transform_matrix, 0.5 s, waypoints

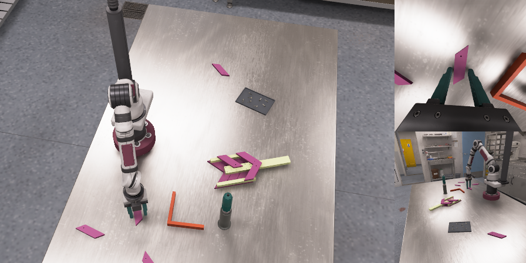R 107 -326 15, 0 0 -100, 91 41 0, 39. Camera 445 -1022 1514, -11 59 -80, 98 19 1
matrix: -0.412 0.911 -0.001 0.107 0.911 0.412 -0.001 -0.326 -0.001 -0.001 -1.000 0.015; gripper: 0.039

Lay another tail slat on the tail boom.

matrix: -0.412 0.911 -0.001 0.106 0.911 0.412 -0.002 -0.326 -0.001 -0.001 -1.000 0.015; gripper: 0.028
